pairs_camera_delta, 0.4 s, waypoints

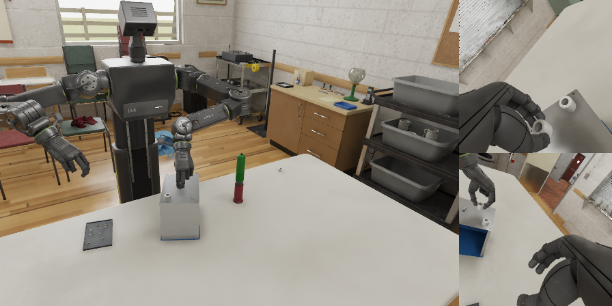R -453 53 899, 5 82 58, 91 20 -36, 36, tips 12 15 104, 20 64 106, 5 64 105, -8 34 55, -18 33 50. L -177 109 1074, -7 91 40, -23 -41 88, 15, tips 12 -25 104, 20 -52 105, 5 -53 105, -9 -36 47, -18 -35 42. Base. Camera 791, 5 -90 -44

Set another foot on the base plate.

R: position x=-6 y=+7 z=+1 rotation rx=-9.0 ry=-4.1 rz=+4.2 grip=+1 thumb thumb_x=+0 thumb_y=+0 thumb_z=+0 index index_x=+0 index_y=+0 index_z=+0 middle middle_x=+0 middle_y=+0 middle_z=+0 ring ring_x=+0 ring_y=+0 ring_z=+0 little little_x=+0 little_y=+0 little_z=+0 | L: position x=-1 y=+20 z=+10 rotation rx=+1.7 ry=-0.5 rz=-1.0 grip=-15 thumb thumb_x=+1 thumb_y=-12 thumb_z=-4 index index_x=-1 index_y=+8 index_z=-3 middle middle_x=+1 middle_y=+5 middle_z=-2 ring ring_x=+0 ring_y=+1 ring_z=+0 little little_x=+1 little_y=+1 little_z=+1 | base forward=+0 left=+0 turn_left=+0.0
